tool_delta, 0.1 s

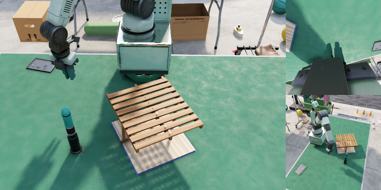R -303 716 888, 5 99 14, -94 0 34, 11. Camera 910, 0 68 73, 100 0 0

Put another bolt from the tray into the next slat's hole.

R484534511497502482500
